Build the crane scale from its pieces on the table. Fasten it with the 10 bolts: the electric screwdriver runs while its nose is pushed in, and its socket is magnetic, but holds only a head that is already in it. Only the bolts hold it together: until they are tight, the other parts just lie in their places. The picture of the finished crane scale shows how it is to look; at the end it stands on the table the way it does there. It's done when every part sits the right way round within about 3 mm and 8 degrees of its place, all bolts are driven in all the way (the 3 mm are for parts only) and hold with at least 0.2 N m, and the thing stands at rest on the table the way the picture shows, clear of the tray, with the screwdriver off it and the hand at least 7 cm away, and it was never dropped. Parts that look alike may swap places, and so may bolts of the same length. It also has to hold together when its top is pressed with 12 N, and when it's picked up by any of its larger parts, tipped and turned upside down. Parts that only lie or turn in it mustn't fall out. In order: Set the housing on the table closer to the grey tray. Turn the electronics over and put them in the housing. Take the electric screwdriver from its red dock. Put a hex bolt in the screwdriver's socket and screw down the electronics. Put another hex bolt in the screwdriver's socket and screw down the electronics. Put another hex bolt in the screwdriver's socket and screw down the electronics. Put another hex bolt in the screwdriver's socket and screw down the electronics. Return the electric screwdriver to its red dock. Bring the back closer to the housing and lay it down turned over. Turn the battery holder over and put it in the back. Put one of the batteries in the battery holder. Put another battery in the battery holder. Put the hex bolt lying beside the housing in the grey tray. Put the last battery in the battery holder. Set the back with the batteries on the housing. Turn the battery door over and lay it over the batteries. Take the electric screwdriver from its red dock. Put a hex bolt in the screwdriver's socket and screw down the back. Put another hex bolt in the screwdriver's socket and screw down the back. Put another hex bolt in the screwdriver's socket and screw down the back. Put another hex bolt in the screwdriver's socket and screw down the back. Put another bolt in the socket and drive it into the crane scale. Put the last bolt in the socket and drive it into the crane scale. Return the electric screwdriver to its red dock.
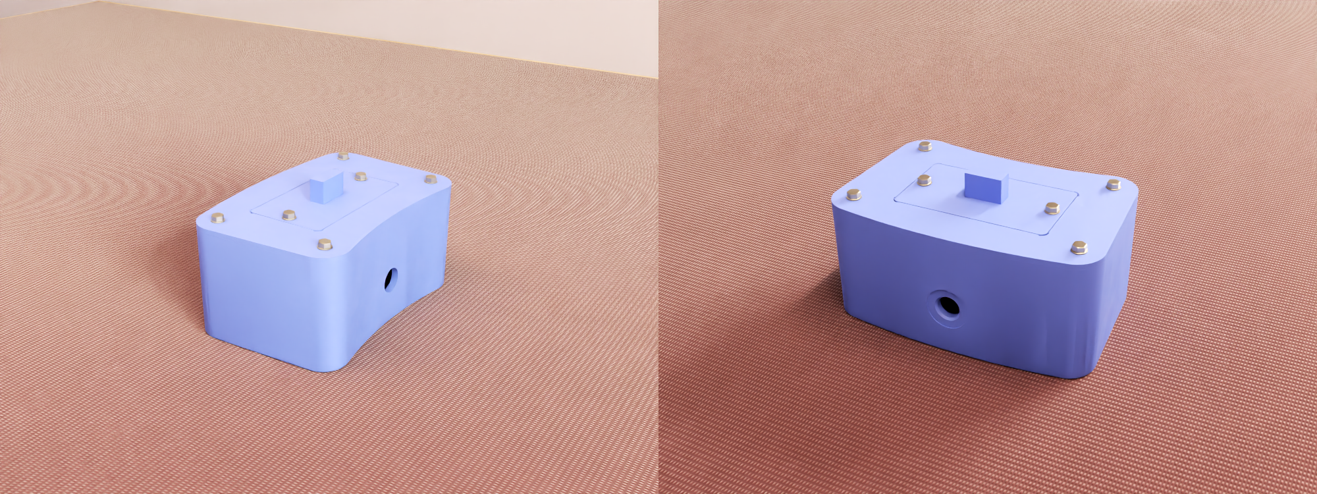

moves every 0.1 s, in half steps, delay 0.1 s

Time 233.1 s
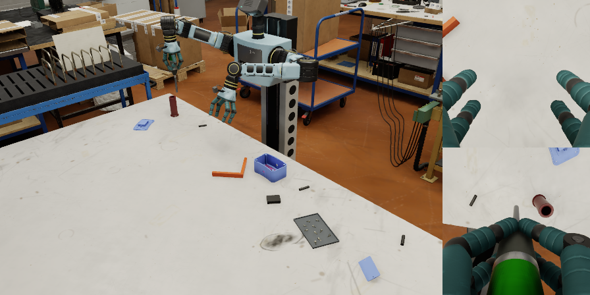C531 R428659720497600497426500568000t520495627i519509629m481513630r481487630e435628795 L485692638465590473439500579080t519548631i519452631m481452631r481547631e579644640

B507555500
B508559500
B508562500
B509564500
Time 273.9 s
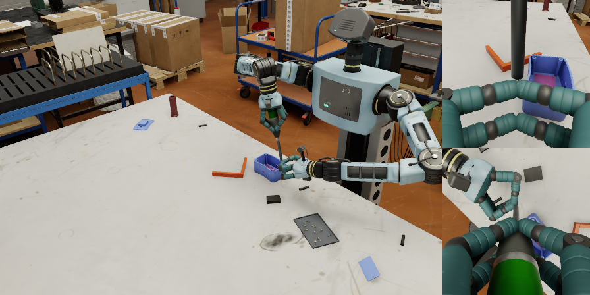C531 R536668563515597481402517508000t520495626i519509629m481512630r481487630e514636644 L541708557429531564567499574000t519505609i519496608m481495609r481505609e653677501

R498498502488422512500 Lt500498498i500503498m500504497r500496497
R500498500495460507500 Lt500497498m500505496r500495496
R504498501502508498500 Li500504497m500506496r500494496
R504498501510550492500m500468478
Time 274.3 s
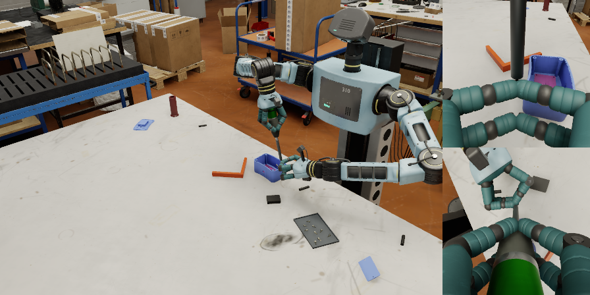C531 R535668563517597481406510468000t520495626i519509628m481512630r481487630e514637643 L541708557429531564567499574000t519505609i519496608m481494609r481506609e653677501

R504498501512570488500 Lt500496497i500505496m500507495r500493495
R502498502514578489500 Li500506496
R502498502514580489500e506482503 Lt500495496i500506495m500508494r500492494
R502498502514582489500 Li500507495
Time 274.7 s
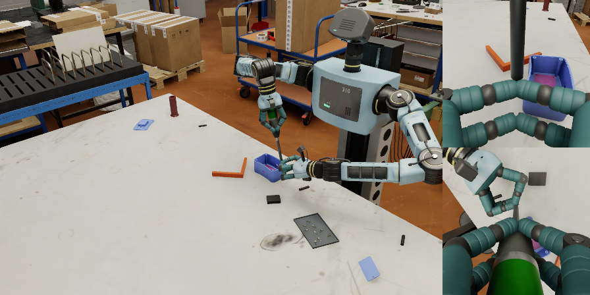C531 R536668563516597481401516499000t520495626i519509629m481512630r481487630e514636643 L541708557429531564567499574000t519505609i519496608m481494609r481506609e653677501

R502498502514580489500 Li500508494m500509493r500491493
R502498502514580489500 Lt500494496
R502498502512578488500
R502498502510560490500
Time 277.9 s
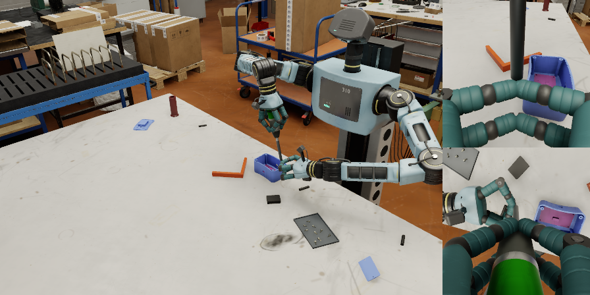C531 R536668562514598483428522566000t520495626i519509629m481512630r481487630e515632644 L541708557429531564567499574000t519505609i519495609m481495609r481505609e653677501

hold
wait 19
R500498500
R500498498500504498500
R502498498505524497500
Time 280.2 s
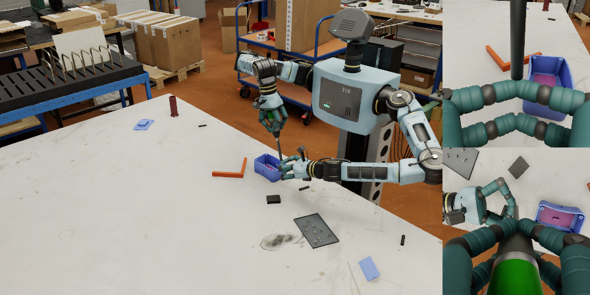C531 R537668562514598483428522566000t520495626i519509629m481512630r481487630e515632644 L541708557429531564567499574000t519505609i519495609m481495609r481505609e653677501

R504498499507548493500
R506498501510568490500
R507498503512576488500e505484505
R505498505513580486500
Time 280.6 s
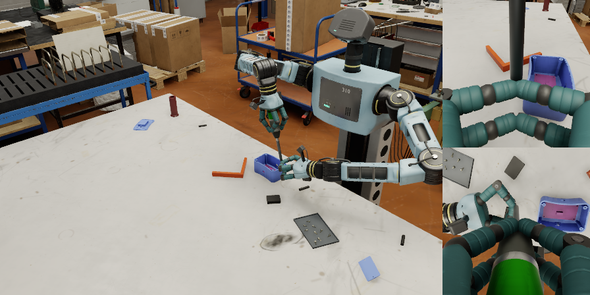C531 R537668562513598484444521580000t520495626i519509629m481512630r481487630e516631644 L541708557429531564567499574000t519505609i519495609m481495609r481505609e653677501

R503500507513580486500
R499498506513582486500 Lt500494495
R497498506513580486500
R497498504513580486500
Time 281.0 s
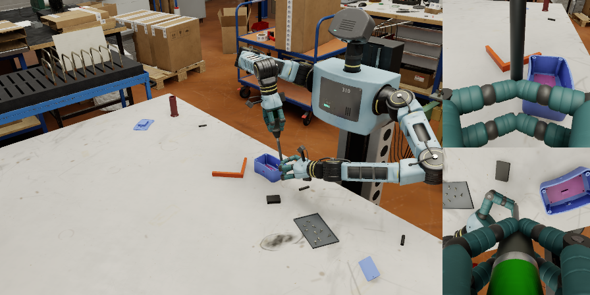C531 R537668562513598486485516598000t520495626i519509628m481512630r481487630e517629645 L542708557429531564567499574000t519504609i519495609m481495609r481505609e653677501

R498498500512572488500
R500496498505530495500
R502496498498482502500e503498494
R504496501490444508500
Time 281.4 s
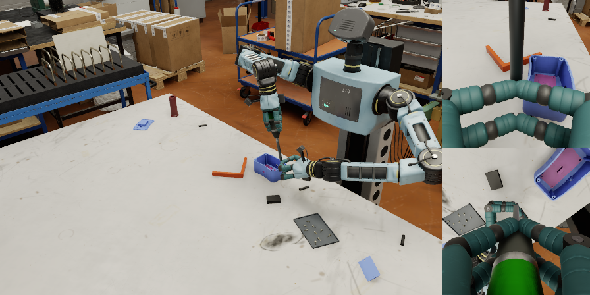C531 R537668561514598487522510597000t520495626i519509628m481512630r481487630e517627645 L541708557429531564567499574000t519504609i519495609m481495609r481505609e653677501

R504496503486428511500
R504496503485422513500
R502496502486420511500
R502496502486420511500
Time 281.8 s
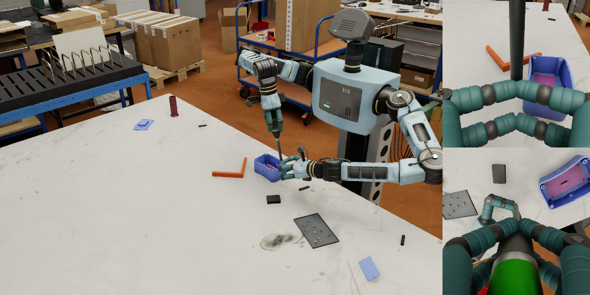C531 R537668561514598486490515598000t520495626i519509629m481512630r481487630e517628644 L541708557429531564567499574000t519504609i519495608m481495609r481505609e653677501

R502498502484420511500
R502498502484420511500
R504496503486424511500
R502496502488444508500
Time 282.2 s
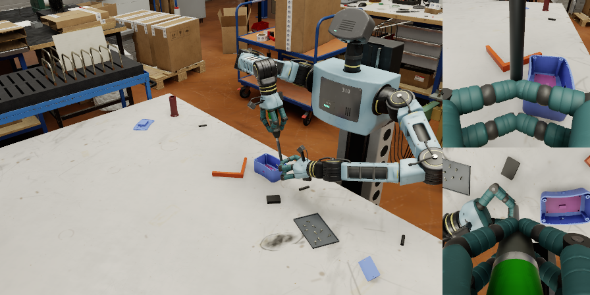C531 R537668562513598484447521582000t520495626i519509629m481512630r481487630e516631644 L541708557429531564567499574000t519504609i519495608m481495609r481505609e653677501

hold
hold
hold
hold
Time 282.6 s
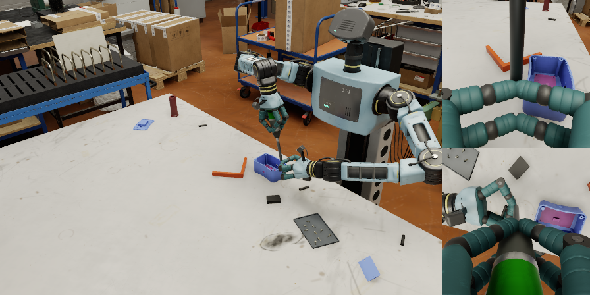C531 R537668562514598483428521566000t520495626i519509629m481512630r481487630e515633644 L541708557429531564567499574000t519504609i519495608m481495609r481505609e653677501

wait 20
R502498502
R503498505
hold
hold
R502498502
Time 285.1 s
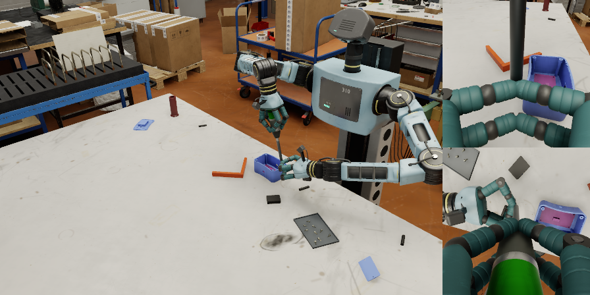C531 R537668562514598483428522566000t520495626i519509629m481512630r481487630e515633644 L541708557429531564567499574000t519504609i519495608m481495609r481505609e653677501

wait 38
Lt500495496
hold
hold
hold
hold
hold
hold
hold
hold
hold
hold
hold
hold
hold
hold
hold
hold
hold
hold
hold
hold
hold
hold
hold
hold
hold
hold
R502496502
R502494502
hold
hold
hold
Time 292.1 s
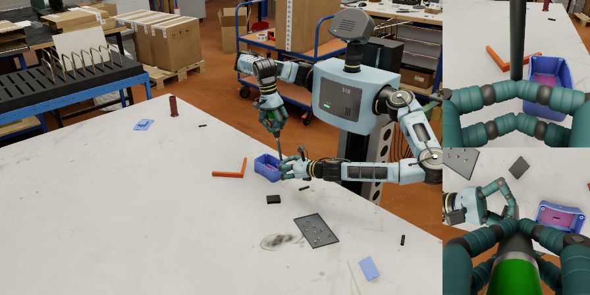C531 R537668562514598483428522566000t520495626i519509629m481512630r481487630e515633644 L541708557429531564567499574000t519504609i519495608m481495609r481505609e653677501

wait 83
L500502502t500496497i500507495m500508495r500492495
Lt500498499i500503498m500503498r500497498
Lt500501500i500499500m500499500r500501500
Lt500503500i500497500m500497500r500503500
Lt500505500i500495500m500495500r500505500
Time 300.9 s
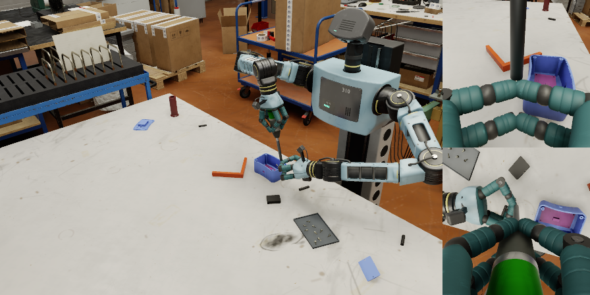C531 R537668562514598483428522566000t520495626i519509629m481512630r481487630e515633644 L541708557429531564567499574000t519505609i519495609m481494610r481506610e653677501

L501498504t500508500i500493500m500495499r500505499
R502498502 Li500495500
Lt500503500
Lm500499500r500501500
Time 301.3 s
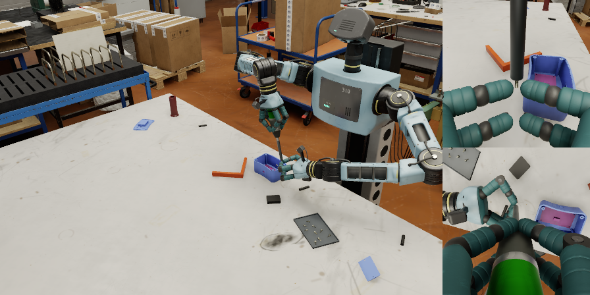C531 R537668562514597483428522566000t520495626i519509628m481512630r481487630e515633644 L541708557429531564567499574007t519512609i519489609m481489609r481511609e653677501

hold
Lt500499500
R502492509502500502500
R507488516504500503500 Lt500505500i500495500m500495500r500505500
R516504536509500508500 Lt500515503i500485503m500485503r500515503
R528526556515500515500e500488520 Lt500522509i500478509m500477509r500522509
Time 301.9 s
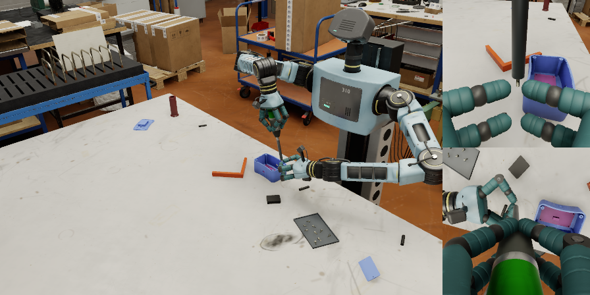C531 R537667563514598483428521566000t520495626i519509628m481512630r481487630e515632644 L541708557429531564567499574010t519513609i519487609m481487609r481513609e653677501

R537548574521500520500 L503498517500504500500m500481508
R541558583522500523500 L506498534500508500500
R537564574519500518500 L511500551500512500500
R528566554514500513500 L513502562500514500500
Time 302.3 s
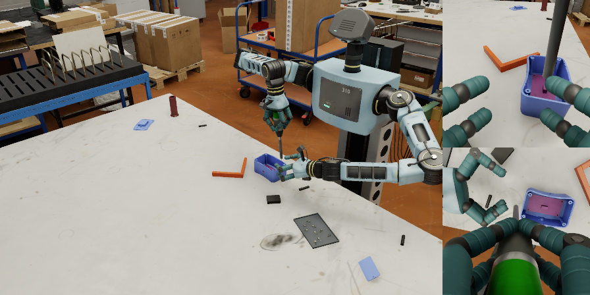C531 R542674573504600492427508568000t520495626i519509628m481512629r481487630e515631648 L542708559431531565568499573051t519534617i519467617m481466617r481533617e652678501

R518570532m500468478 L516506566
R508570514506500503500 L517510569r500501500
R501568504 L518514567
R500562502e493520495 L516516562
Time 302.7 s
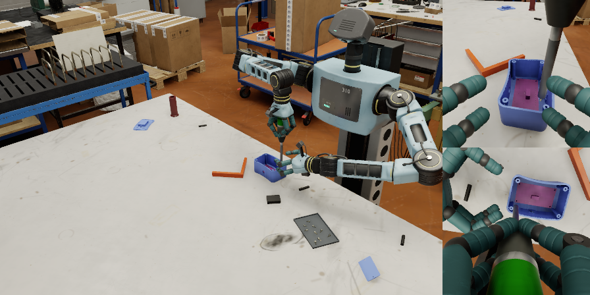C531 R545685580498600498426500568000t520495626i519509628m481512629r481487630e514633650 L544709569434531569572499569053t519535618i519465618m481465618r481535618e649678502

R500544502 L512512545
hold
hold
hold
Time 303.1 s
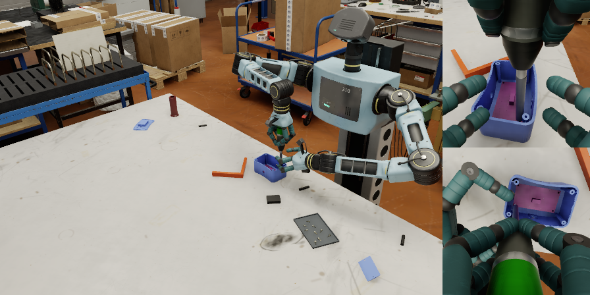C531 R545694580498600499426499568000t520495626i519509628m481511629r481487630e513636649 L546711576435531569572499569053t519535618i519465618m481465618r481535618e646678502

hold
hold
hold
hold
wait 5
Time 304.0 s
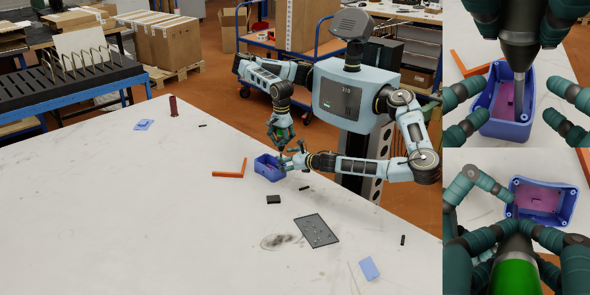C531 R545694580498600499426499568000t520495626i519509628m481511629r481487630e513636649 L546711577435531569572499569053t519535618i519465618m481465618r481535618e646678502

hold
hold
hold
hold
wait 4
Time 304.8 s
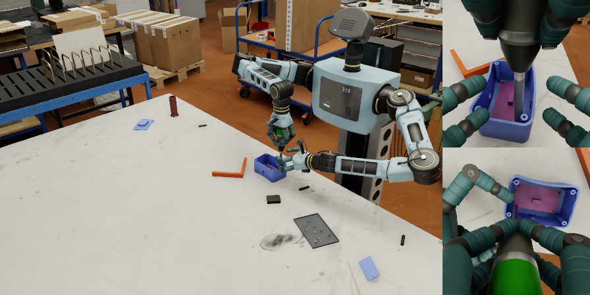C531 R545694580498600499426499568000t520495626i519509628m481511629r481487630e513636649 L546711577435531569572499569053t519535618i519465618m481465618r481535618e646678502

hold
hold
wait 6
R502500502
R502504500
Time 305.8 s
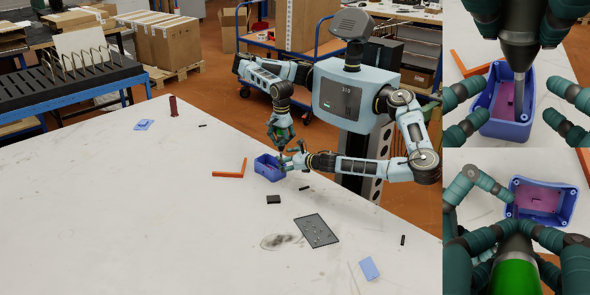C531 R545694580498600499426499568000t520495626i519509628m481511629r481487630e513636649 L546711577435531569572499569053t519535618i519465618m481465618r481535618e646678502

R502508500
R502508500
R502506500
R502504500
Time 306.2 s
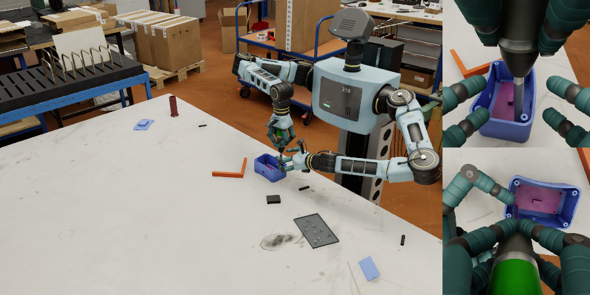C531 R545695579498600499427499568000t520495626i519508628m481511629r481487630e513637649 L546711577435531569572499569053t519535618i519465618m481465618r481535618e646678502

R502498502
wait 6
R502498500
hold
R502498498
R504498501
